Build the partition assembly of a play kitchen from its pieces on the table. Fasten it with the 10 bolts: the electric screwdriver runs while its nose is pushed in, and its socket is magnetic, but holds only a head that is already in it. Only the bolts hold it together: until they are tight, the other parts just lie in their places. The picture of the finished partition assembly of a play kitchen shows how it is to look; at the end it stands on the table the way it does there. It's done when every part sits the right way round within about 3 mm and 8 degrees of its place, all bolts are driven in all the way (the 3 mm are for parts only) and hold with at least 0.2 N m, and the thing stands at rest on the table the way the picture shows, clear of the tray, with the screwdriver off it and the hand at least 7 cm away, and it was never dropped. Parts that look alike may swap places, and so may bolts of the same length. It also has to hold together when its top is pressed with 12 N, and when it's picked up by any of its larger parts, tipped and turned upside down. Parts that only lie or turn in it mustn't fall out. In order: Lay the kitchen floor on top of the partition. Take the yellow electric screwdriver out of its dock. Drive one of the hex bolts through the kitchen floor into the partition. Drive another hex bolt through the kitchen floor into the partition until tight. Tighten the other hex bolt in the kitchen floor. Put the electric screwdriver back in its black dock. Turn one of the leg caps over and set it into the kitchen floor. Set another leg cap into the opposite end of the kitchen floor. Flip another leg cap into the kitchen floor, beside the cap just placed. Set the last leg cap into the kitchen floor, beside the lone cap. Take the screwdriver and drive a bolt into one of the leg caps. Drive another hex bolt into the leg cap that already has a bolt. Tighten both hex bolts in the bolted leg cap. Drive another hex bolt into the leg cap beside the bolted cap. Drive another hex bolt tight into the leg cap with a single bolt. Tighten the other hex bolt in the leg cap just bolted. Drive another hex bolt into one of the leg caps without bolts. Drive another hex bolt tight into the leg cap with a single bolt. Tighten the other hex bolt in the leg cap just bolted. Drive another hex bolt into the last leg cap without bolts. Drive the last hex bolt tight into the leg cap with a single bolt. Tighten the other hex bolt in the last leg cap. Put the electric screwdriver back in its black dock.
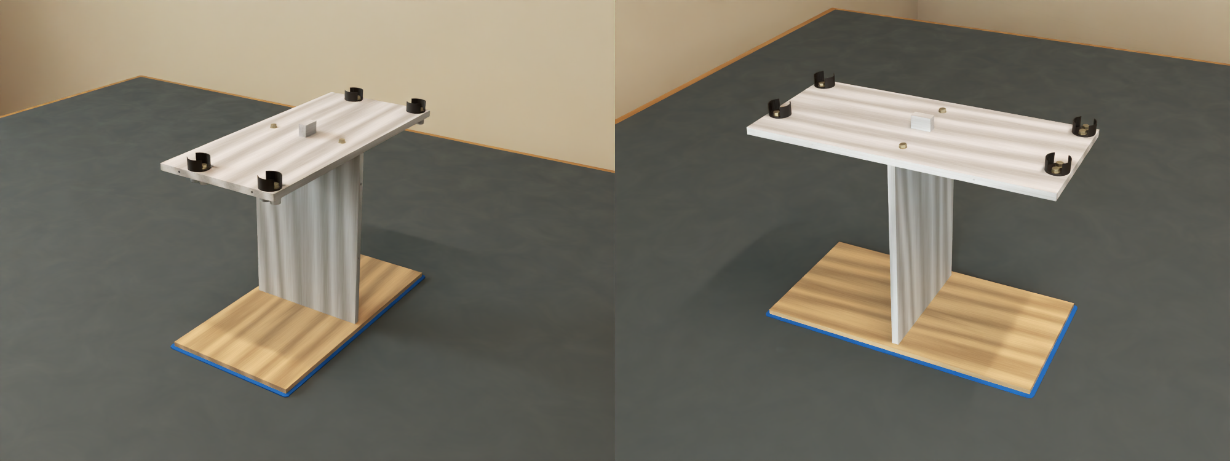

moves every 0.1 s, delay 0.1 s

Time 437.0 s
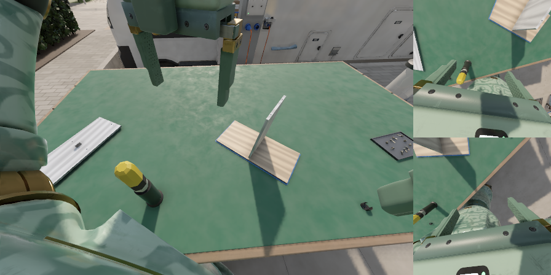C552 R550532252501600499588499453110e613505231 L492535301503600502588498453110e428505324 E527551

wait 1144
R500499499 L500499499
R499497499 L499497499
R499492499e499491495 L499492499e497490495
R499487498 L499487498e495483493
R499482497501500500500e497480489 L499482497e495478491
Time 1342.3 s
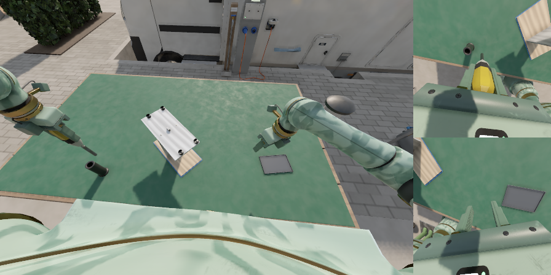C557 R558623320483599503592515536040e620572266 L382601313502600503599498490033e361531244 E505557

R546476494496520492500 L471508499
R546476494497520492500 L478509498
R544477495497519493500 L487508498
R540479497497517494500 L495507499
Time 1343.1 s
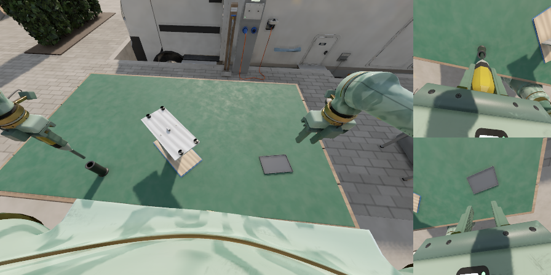C557 R589606317501600500600499490040e630556257 L370607313501600503599499490033e361531243 E505557

hold
R501500499500500500500
Re499504500
hold
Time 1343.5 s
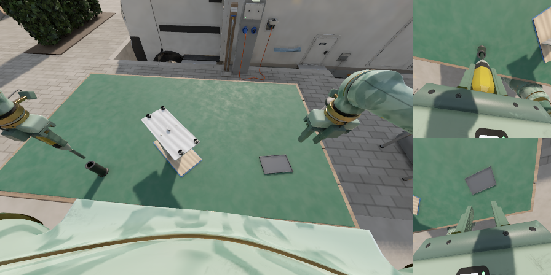C557 R589606316502600500599498489040e630556257 L370607313501600503599499490033e361531243 E505557

hold
hold
hold
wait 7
L501502498
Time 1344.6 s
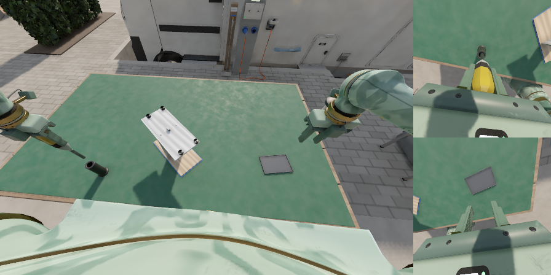C557 R589606316502600500599498490040e630557257 L370607313501600504599499490033e361531243 E505557

L501506497
L500512494
L499518491
L499526491
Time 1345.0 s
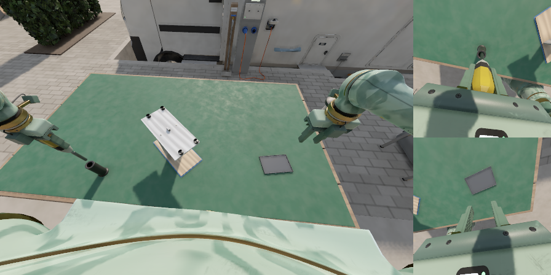C557 R589606316502600500599498490040e630557257 L370612311501600504599499490033e361531243 E505557

L501531493
L501536497
L500539500
L500536501
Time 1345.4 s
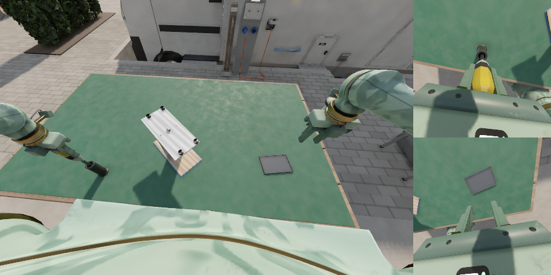C557 R589606316502600500599498490040e630557257 L370628309501600503599499490033e361535247 E505557

L501530501
L501521500
R500500500 L500514499
L500508499
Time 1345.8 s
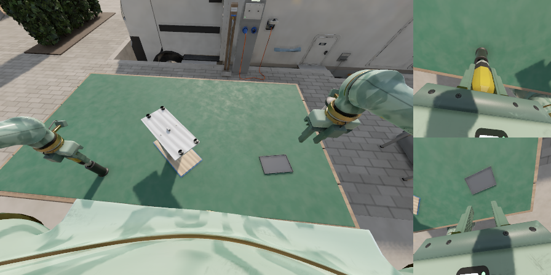C557 R589606316502600500599498490040e630557257 L370637310502600503599499490033e362540251 E505557

L500505499
L501503499
L502502499
hold
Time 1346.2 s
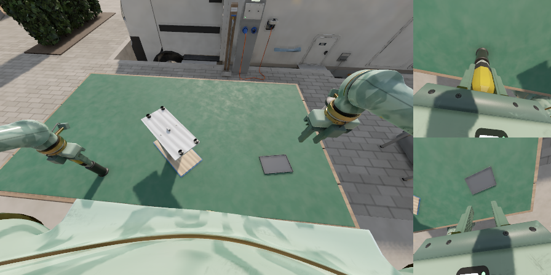C557 R589606317502600500599498490040e630557257 L370640309501600503599499490033e362541252 E505557

L502500500
hold
hold
L502500500
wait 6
L502501500500501499527
hold
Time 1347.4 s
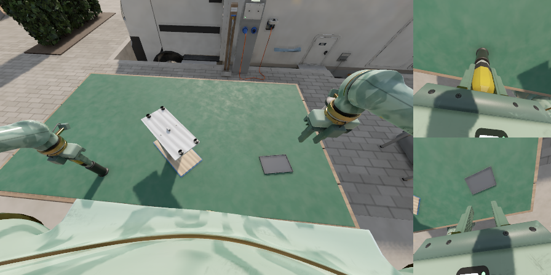C557 R589606317502600500599498490040e630557257 L370640309501600503599499490035e362541252 E505557

hold
hold
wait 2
L501498500
L501495500
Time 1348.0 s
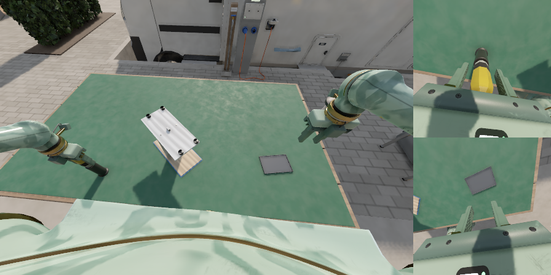C557 R589606317502600500599498490040e630557257 L370641309502600503599499489060e362541252 E505557

L500489500
L500480499
L500471499
L500464500
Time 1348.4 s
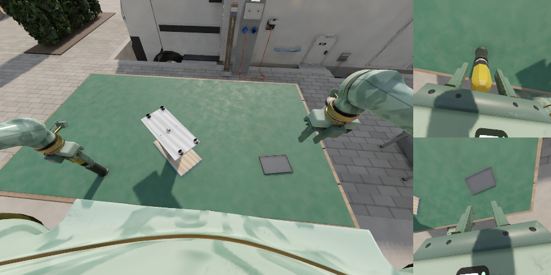C557 R589606317502600500599498490040e630557257 L370636309502600503599499489060e362539250 E505557

L500461501e499488486
L499462500
L499467499
L499473499
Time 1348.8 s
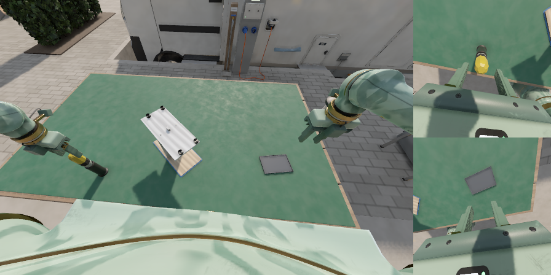C557 R589605316502600500599498490040e630556257 L370618309501600504599499489060e361531243 E505557

L499479500
L500486500499500500500
L500492500
hold
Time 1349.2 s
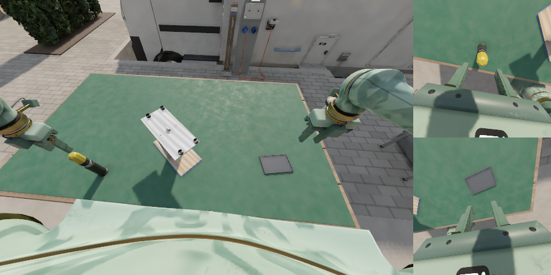C557 R589605316502600500599498490040e630557257 L370610309501600503599499489060e361530242 E505557

hold
hold
hold
hold
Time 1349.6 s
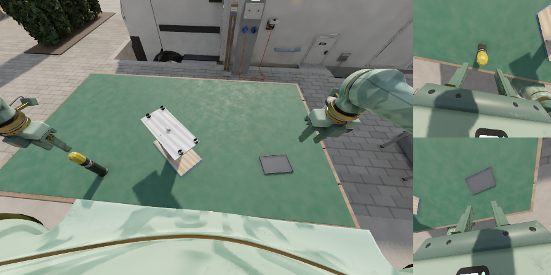C557 R589605316502600500599498490040e630557257 L370610309501600503599499489060e361530242 E505557

hold
hold
hold
hold
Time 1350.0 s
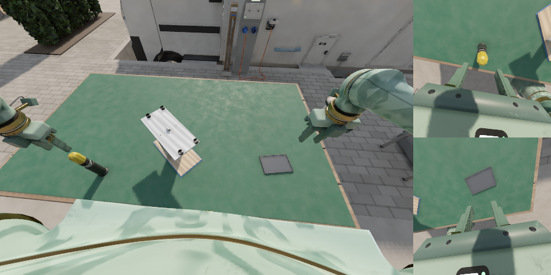C557 R589605316502600500599498490040e630557257 L370610309501600503599499489060e361530242 E505557

done
